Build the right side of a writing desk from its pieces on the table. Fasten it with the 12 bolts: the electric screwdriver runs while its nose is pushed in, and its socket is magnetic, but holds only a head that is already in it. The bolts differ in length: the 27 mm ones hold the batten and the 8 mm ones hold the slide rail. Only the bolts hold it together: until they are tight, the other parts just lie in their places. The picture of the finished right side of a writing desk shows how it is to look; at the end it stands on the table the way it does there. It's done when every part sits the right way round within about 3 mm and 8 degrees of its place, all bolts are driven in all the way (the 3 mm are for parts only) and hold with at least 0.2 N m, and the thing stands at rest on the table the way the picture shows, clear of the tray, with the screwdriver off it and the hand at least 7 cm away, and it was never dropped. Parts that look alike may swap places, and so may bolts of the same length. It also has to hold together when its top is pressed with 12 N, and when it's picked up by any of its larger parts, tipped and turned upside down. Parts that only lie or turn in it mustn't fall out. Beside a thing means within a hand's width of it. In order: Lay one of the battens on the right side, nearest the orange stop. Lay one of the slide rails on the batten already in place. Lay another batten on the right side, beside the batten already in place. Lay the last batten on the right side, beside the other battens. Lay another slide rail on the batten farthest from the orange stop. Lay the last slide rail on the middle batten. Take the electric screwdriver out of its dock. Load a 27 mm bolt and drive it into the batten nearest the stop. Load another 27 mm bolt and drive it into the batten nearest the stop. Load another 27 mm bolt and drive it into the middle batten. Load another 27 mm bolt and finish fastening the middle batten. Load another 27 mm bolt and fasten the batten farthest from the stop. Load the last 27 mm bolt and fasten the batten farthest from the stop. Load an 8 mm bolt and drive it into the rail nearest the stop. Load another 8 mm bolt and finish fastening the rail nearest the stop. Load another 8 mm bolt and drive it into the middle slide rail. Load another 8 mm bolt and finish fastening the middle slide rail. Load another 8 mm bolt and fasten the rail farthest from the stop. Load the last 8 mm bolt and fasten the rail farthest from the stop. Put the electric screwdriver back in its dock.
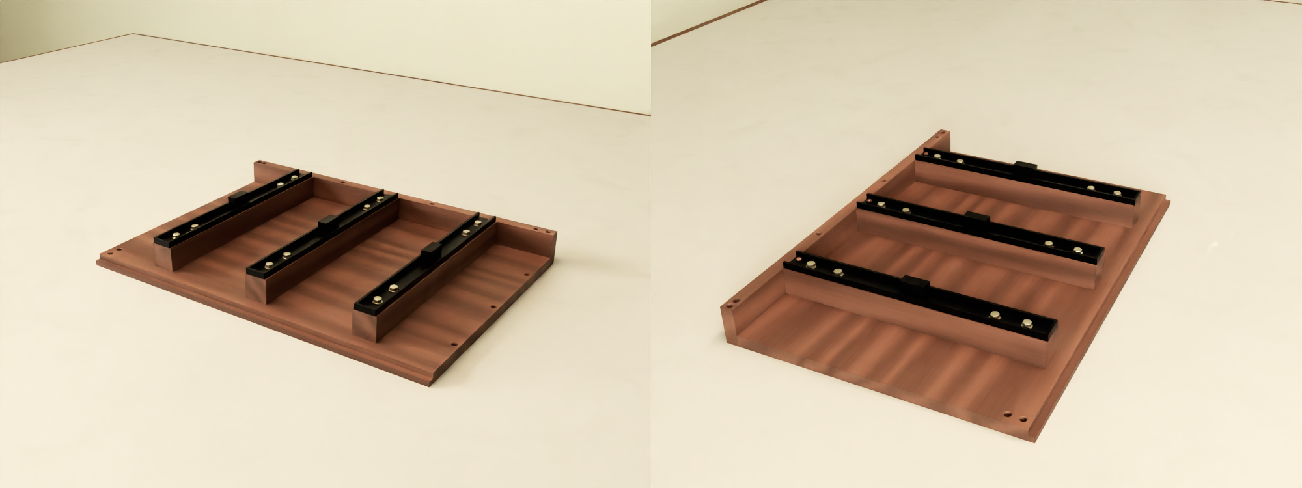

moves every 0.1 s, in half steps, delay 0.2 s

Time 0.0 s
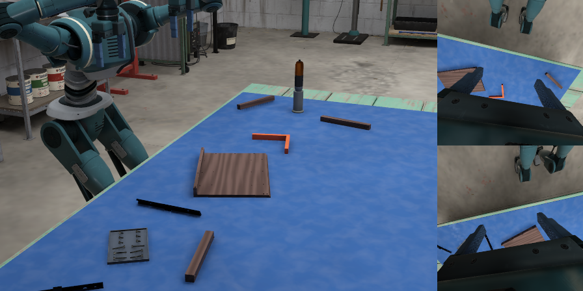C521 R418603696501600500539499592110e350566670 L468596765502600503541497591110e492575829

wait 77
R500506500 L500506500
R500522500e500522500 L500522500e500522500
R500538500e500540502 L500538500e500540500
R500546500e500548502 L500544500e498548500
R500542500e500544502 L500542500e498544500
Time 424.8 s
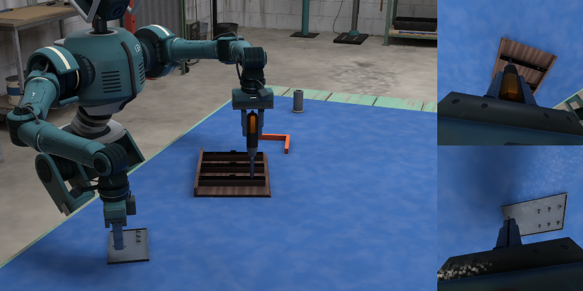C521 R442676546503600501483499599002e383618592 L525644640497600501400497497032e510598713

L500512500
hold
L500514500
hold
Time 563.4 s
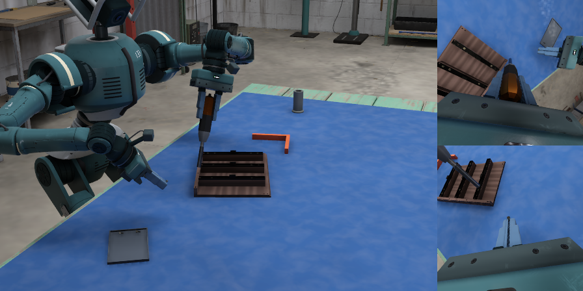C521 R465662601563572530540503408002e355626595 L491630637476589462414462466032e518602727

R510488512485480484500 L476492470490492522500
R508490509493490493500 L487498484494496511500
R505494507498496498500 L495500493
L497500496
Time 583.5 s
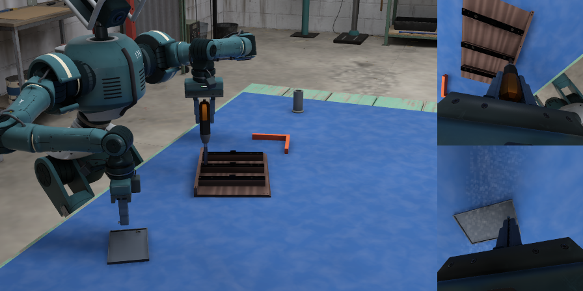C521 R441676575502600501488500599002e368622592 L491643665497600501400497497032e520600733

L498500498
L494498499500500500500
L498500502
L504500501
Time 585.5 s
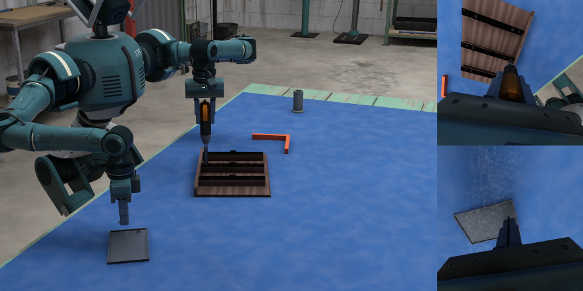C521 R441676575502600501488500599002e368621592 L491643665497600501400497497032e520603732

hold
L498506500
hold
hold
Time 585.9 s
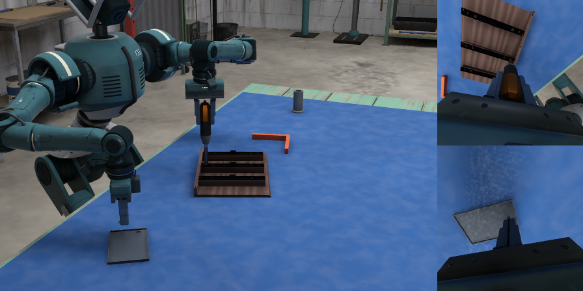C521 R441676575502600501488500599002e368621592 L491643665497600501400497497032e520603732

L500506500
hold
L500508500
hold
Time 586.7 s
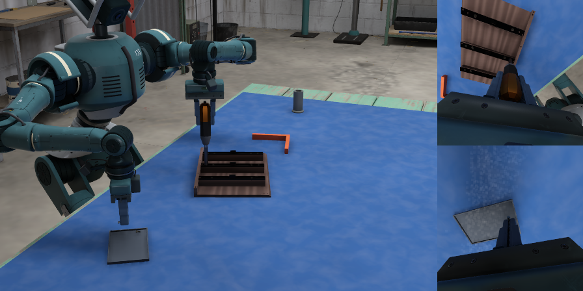C521 R441676575502600501488500599002e368621592 L491644665497600501400497497032e521604732

Re498508500 Le500514498
hold
hold
L498508500
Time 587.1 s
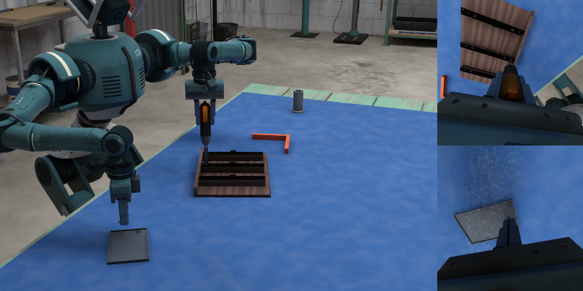C521 R441676575502600501488500599002e368622592 L491644665497600501400497497032e521605732

hold
L500508500
L500510500
hold
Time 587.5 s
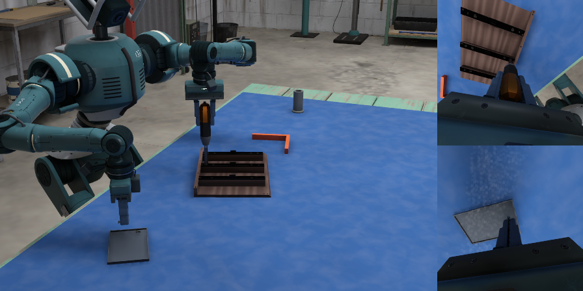C521 R441676575502600501488500599002e368622592 L491644665497600501400497497032e520605732

hold
hold
hold
hold
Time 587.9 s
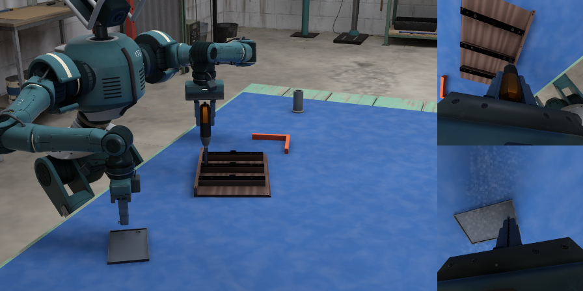C521 R441676575502600501488500599002e368622592 L491644665497600501400497497032e521605732

hold
hold
hold
L500510500
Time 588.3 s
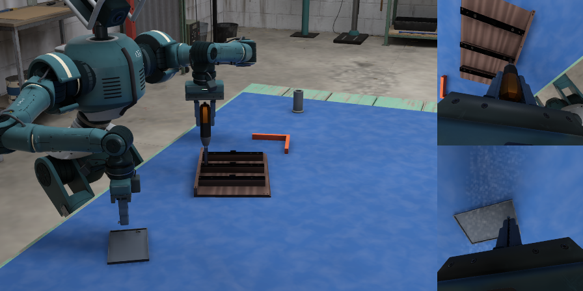C521 R441676575502600501488500599002e368622592 L491644665497600501400497497031e521605732

hold
L500510498
hold
hold
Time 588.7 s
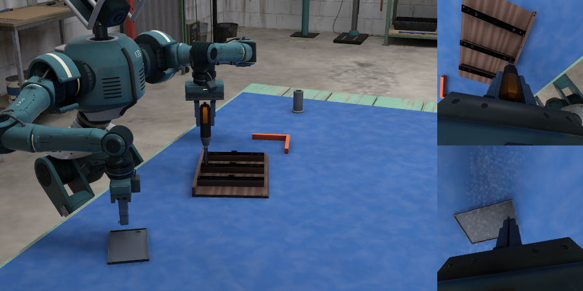C521 R441676575502600501488500599002e368622592 L491645665497600502400497497032e521606732

hold
hold
hold
hold
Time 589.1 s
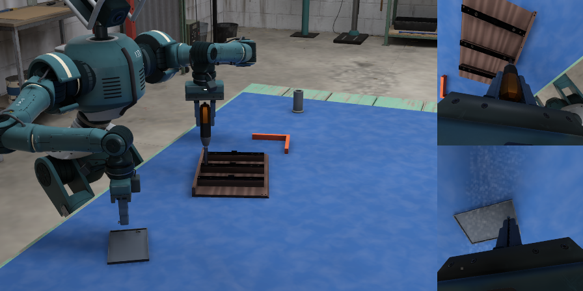C521 R441676575502600501488500599002e368622592 L491645665497600502400497497032e520605732

hold
hold
hold
hold
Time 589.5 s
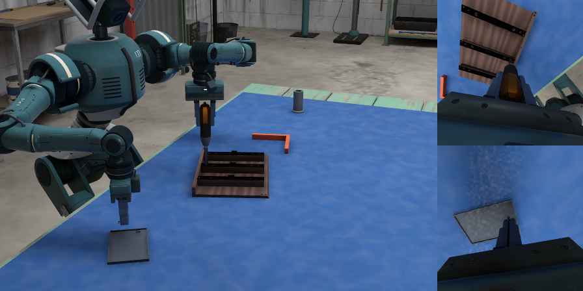C521 R441676575502600501488500599002e368622592 L491645665497600502400497497032e520605732

hold
hold
hold
R500500500500496498500
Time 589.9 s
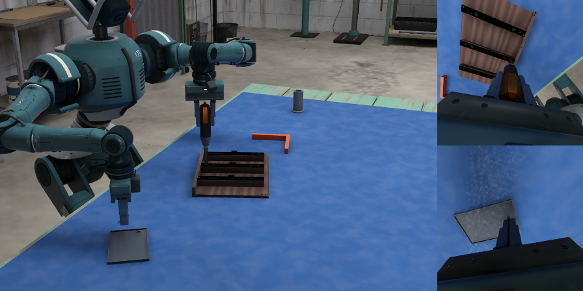C521 R441676575502600501488500599002e368622592 L491645665497600502400497497032e520605732

R502500502501486496500 L500508500
R507498507501472494500 L502506500
R514494512500452490500 L506502501499500508500e504494511
R517492517501432484500 L514500500500500514500
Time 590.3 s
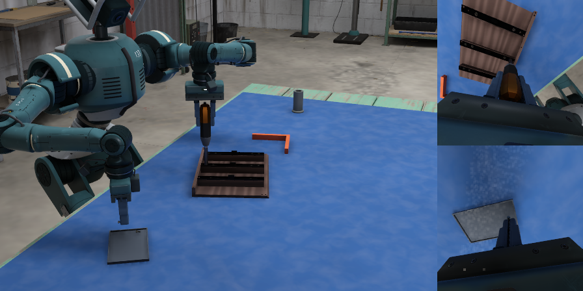C521 R441676576504600501483500599002e367622592 L491645665497600502400497497032e520605732

R520492523501422482500 L524502500500500522500
R521492525499414480500 L535506500501500530500
R523490524496414476500 L540510499500500536500
R520490523494416475500 L540512499500500536500
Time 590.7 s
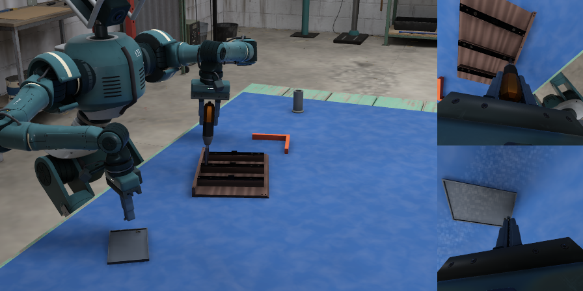C521 R444674579513599505440504580002e365622592 L494644665487599502401487497032e522606734

R520488523490416475500 L536514500502500532500
R521490525487416474500 L530510499501500526500
R521490525485416470500 L522506500501500518500
R521490525480418469500 L514498500499500508500
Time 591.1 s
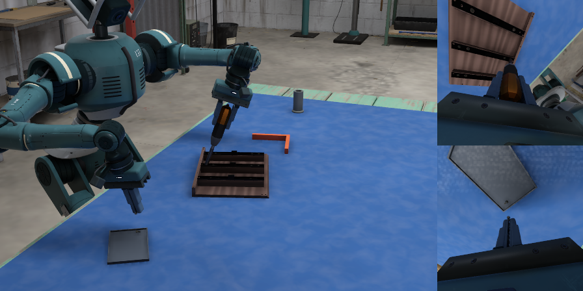C521 R449672584526596513406522526002e362623593 L503646665461592503408461497032e523612737

R521488525478420469500 L510486500
R519486525476422468500 L510474496500498500500
R518486523471422464500 L504466485498494502500
R520488523469424465500 L491464469492488503500
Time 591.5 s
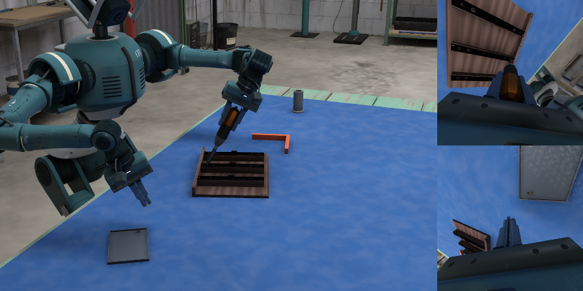C521 R454670589537591520417542463002e360624594 L507646665453588503412453497032e523613737

R520488523467426463500 L473466452489480504500
R520486523465428461500 L458468436487472504500
R520486523463430462500 L449466426483466505500
R519488525461430460500 L446466420481464505500
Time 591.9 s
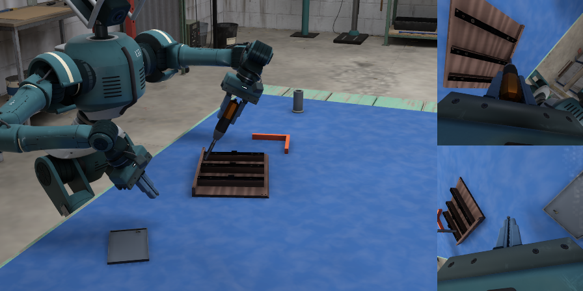C521 R459667594549584524466544417002e357625594 L505639658451587494413451490032e522611734

R519486525458432459500 L446466420483464507500
R518486523456438459500e492502501 L448466422483464507500e490486477
R518486523459444461500 L453468427483468507500
R516484520466452465500 L461476442487474504500
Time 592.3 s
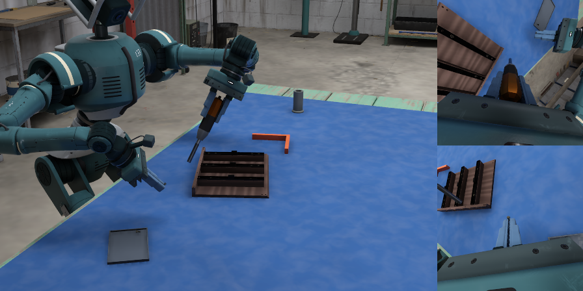C521 R464663599559575529525517405002e356627595 L493632642453583471420445475032e520609728

R513486516476468478500 L473488460490482504500
R508488513488482488500 L484498476494490503500
R505492507495492495500 L494502489496496501500
R503496504 L497500494
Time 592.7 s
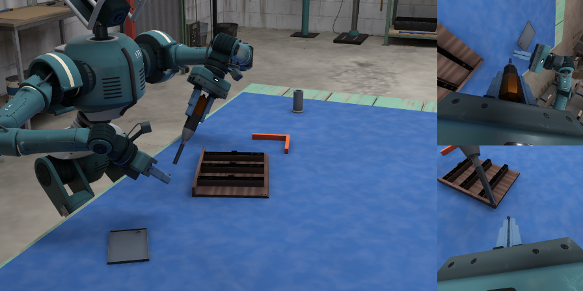C521 R467660604567568532556483419002e355628595 L484627629457578454428440465032e517607724

L498500498
hold
hold
hold
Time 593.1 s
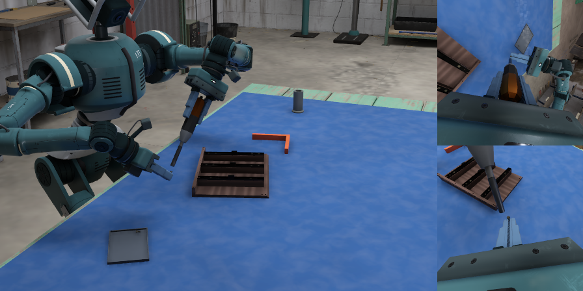C521 R468659605567567533559480421002e356628595 L483628627458577452429439465032e517607723

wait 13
L500498500497506496500
L501500496490522488500
L502502489480538477500
L504506489474552468500
L503506491471558464500
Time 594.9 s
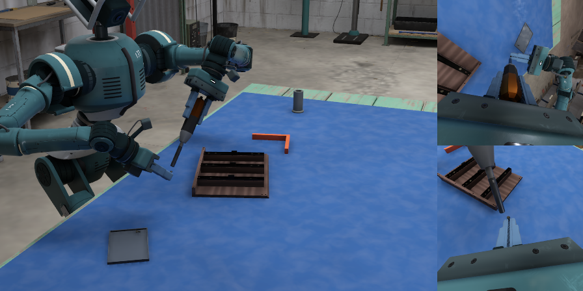C521 R468659605567567533558480421002e356628595 L483628627458577453424442472032e517608722

L501506492474552468500
L499504494479540475500
L495500497490522488500
R498498500 L495498497498502498500
